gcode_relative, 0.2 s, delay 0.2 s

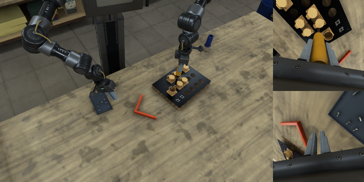R 564 -136 73, 29 41 -87, -52 -69 -50, 9. L 564 250 203, 0 0 -100, 91 -42 0, 30. Base. Camera 1242 -256 1047, -56 21 -80, 31 95 3

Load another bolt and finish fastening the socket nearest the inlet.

T1 G91 G1 X3.3 Y-13.2 Z-2.0 A-2.2 B4.5 C-8.3 S9.6
T2 G91 G1 X0.0 Y0.0 Z0.0 A0.0 B0.0 C0.0 S0.0
